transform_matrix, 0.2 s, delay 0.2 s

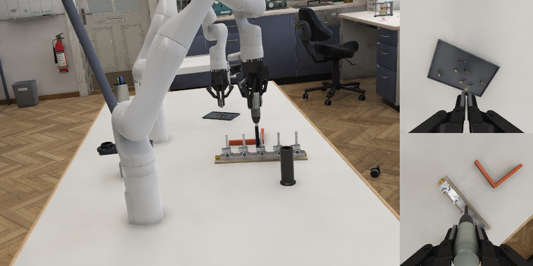R 431 21 207, 0 -1 -100, 77 64 0, 32. L 353 548 77, -2 -15 -99, 99 -16 1, 3. Camera 217 -1520 623, 1 95 -31, 99 -4 -10
right matrix: -0.641 0.768 0.000 0.431 0.768 0.641 -0.006 0.021 -0.004 -0.004 -1.000 0.207; gripper: 0.032
left matrix: 0.162 0.987 -0.018 0.353 0.976 -0.162 -0.145 0.548 -0.146 0.006 -0.989 0.077; gripper: 0.003

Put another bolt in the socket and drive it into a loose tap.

right matrix: -0.641 0.768 0.000 0.431 0.768 0.641 -0.005 0.021 -0.004 -0.003 -1.000 0.207; gripper: 0.022
left matrix: 0.583 0.812 -0.021 0.378 0.811 -0.583 -0.036 0.493 -0.042 0.004 -0.999 0.083; gripper: 0.000
